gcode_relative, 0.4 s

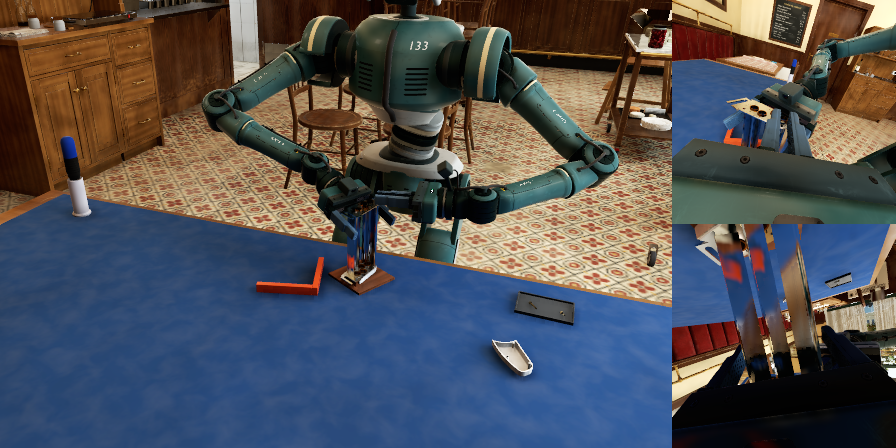R 419 77 137, 40 85 -34, -91 43 -1, 100. L 381 83 189, 17 -99 -5, -99 -17 1, 11. Base. Camera 1423 457 670, -81 -37 -44, -42 91 1

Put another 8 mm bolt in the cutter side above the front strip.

T2 G91 G1 X-0.3 Y0.1 Z6.8
